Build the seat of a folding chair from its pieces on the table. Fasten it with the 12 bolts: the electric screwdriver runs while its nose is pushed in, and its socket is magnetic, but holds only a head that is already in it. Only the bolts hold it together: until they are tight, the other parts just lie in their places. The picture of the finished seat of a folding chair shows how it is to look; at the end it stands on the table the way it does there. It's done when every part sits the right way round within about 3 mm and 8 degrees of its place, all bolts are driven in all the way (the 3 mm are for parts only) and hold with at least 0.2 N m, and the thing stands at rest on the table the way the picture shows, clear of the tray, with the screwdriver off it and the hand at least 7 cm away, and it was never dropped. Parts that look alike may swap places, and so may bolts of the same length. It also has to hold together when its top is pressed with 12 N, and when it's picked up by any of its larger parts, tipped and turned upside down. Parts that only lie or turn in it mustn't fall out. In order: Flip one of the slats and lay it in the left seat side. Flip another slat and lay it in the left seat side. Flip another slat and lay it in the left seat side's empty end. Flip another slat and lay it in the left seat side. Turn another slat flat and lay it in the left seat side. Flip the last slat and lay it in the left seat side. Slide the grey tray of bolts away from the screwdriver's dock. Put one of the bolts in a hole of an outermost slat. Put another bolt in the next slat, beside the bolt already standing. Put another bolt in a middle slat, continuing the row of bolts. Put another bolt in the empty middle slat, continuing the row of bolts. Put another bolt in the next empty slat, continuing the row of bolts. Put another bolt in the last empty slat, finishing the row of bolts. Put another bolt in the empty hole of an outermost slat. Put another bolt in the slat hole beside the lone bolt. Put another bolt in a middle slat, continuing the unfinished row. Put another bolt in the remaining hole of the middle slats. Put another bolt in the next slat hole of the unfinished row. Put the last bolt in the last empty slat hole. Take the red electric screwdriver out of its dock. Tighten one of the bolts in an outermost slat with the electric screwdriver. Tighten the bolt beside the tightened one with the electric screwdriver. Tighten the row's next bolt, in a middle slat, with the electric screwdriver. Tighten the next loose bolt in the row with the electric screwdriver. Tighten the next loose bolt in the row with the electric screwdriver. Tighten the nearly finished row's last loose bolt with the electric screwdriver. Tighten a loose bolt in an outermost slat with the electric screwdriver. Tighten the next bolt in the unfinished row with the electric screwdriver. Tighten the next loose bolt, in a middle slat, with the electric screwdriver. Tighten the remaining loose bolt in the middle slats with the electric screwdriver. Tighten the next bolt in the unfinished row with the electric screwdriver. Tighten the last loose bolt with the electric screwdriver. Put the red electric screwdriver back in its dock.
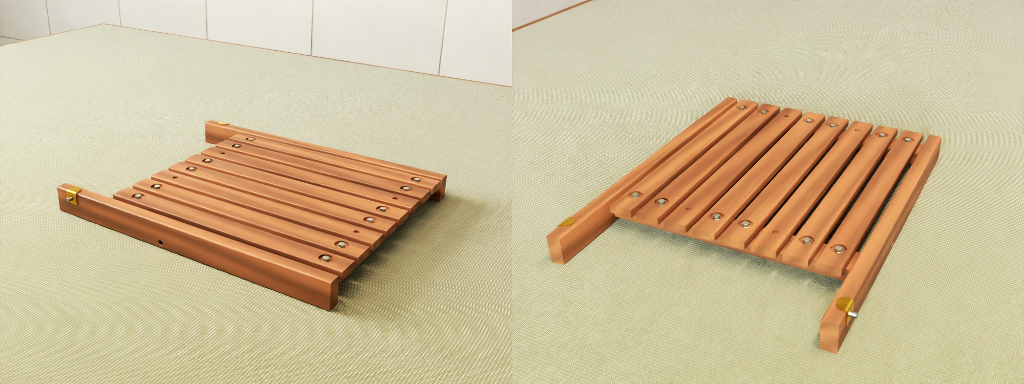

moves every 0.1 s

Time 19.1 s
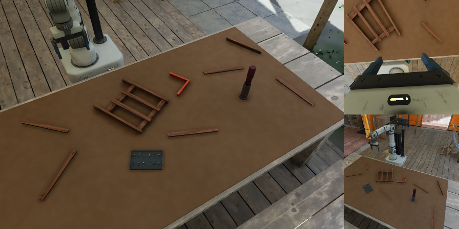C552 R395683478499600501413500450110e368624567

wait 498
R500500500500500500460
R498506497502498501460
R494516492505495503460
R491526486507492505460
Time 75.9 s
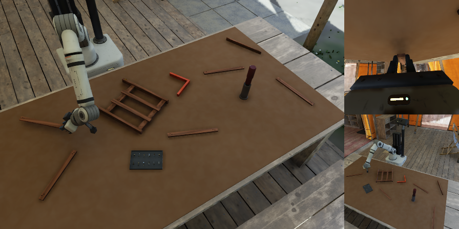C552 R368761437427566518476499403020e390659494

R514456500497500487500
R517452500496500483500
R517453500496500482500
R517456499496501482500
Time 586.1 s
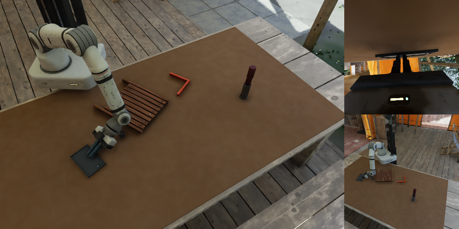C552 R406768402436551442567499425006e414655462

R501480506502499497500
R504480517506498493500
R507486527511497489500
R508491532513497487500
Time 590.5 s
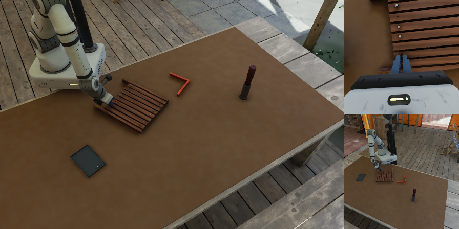C552 R421763474520593530583499444006e390619476

R500504500
R500503500
R500503500
hold
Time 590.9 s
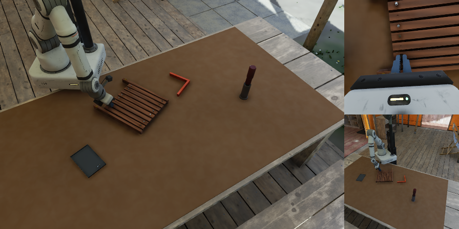C552 R421764474520593530583499444006e391620475

hold
hold
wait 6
R500500500500500500515
R500500500500500500504
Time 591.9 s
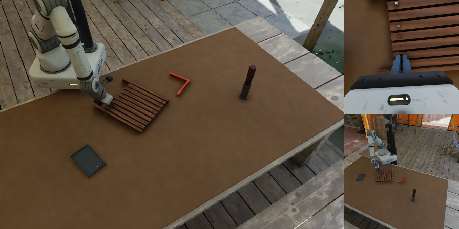C552 R421764474520593530583499444007e391620475

hold
hold
hold
hold
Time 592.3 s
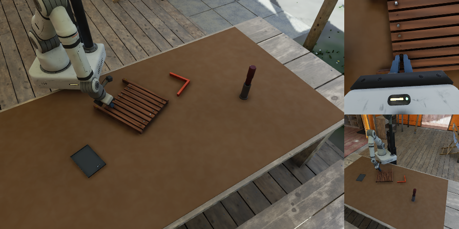C552 R421764474520593530583499444010e391620475

hold
hold
hold
hold
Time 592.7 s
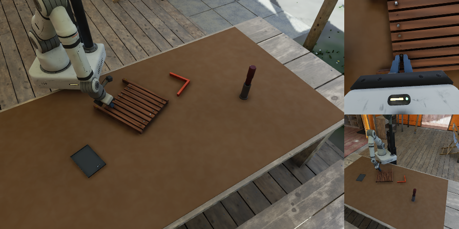C552 R421764474520593530583499444010e391620475

hold
hold
hold
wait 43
R500499500
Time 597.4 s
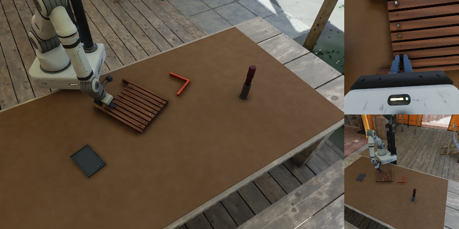C552 R421764474520593530583499444010e391620475

R499492498
R498483496498500501500
R498484485494501504500
R499492471489502508500
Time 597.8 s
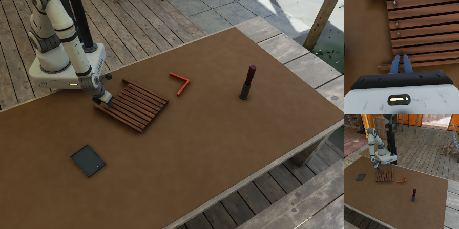C552 R420759469517596524583499444010e388616479

R500498466488502509500
R500500472489502507500
R500500478491502506500
R500501480492501506500
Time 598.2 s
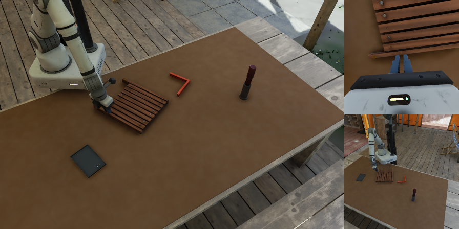C552 R420759458507599509581500441010e389616480

R500501480492501506500
R500500480492502505500
R500500480492502505500
R500500480492501506500
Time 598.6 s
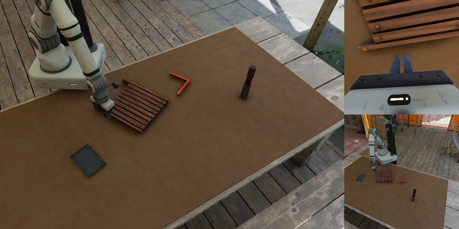C552 R420759449499600498580499440010e390617480

R498500475490501508500
R497500466487502510500
R497499461485503512500
R498498459485503512500
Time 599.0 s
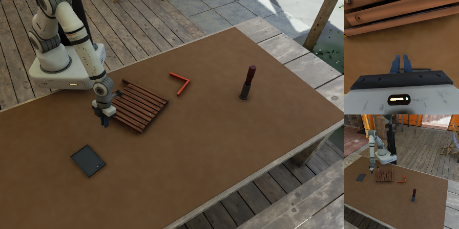C552 R419759435484597480578500438010e394621478

R498498459484503512500
R497499459484503513500
R498499460484503513500
R498498461485503513500
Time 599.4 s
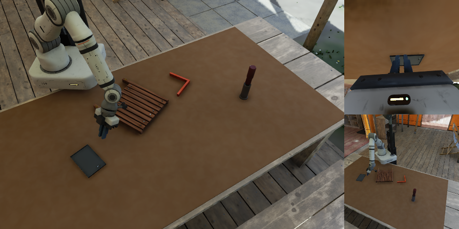C552 R419758418467585460576499434010e401628474

R498499461485503513500
R498500460485503513500
R498501460485502514500
R498501461486502514500
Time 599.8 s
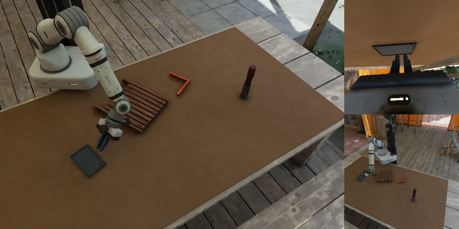C552 R418758401450567446573499432010e408640468

R498504464487503513500
R498509467488503511500
R498515477491502508500
R498519489496500505500
